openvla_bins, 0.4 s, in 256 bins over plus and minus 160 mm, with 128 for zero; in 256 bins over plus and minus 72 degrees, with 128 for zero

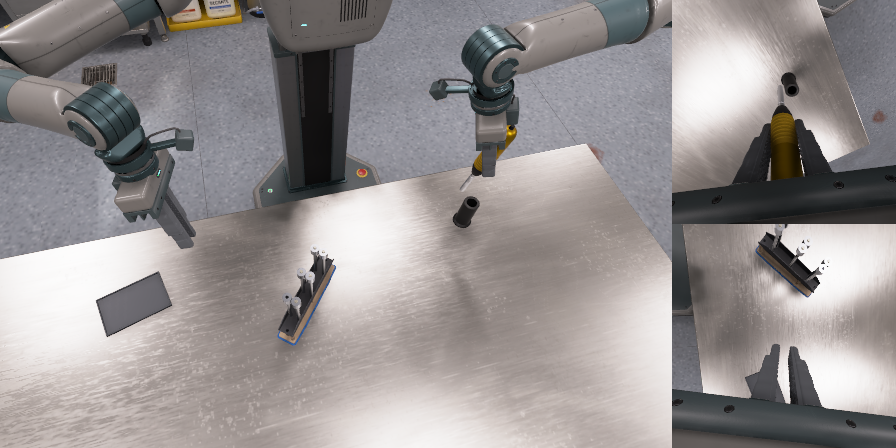R -272 23 740, 15 64 75, 6 75 -66, 14. L 308 -124 822, 29 49 83, 16 -87 46, 33. Camera 922, 3 -50 -87

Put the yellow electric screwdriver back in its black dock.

128 128 128 128 128 128 27 145 141 190 126 122 99 1
